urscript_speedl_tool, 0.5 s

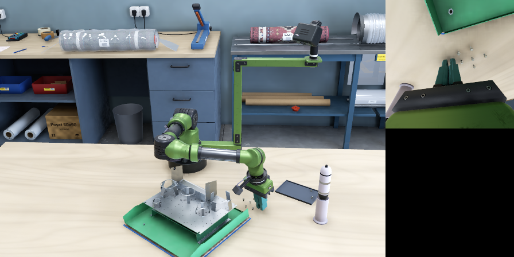R 213 882 1218, 17 97 15, -68 1 73, 6. Camera 907, -2 42 91, 100 4 0

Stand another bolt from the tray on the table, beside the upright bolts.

speedl(in_tool([0.002, 0.002, 0.011, 0.00, 0.00, 0.00]), a=5)
rq_move(255)
